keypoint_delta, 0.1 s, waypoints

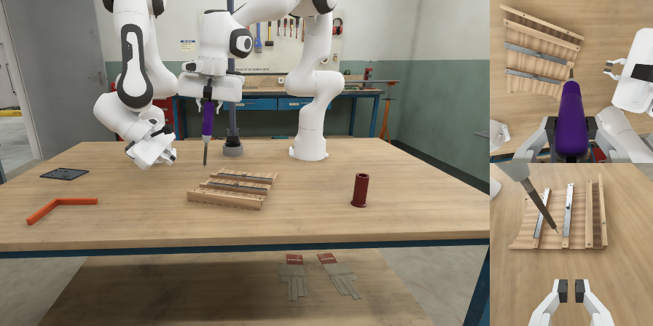R -251 307 911, 75 66 -1, -21 23 -95, 9. L -116 142 922, -12 99 4, -99 -12 -3, 33. Camera 1186, 0 33 94, 100 0 0

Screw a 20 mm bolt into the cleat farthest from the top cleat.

R442502513486517500473525497 L454522513557509492492497489
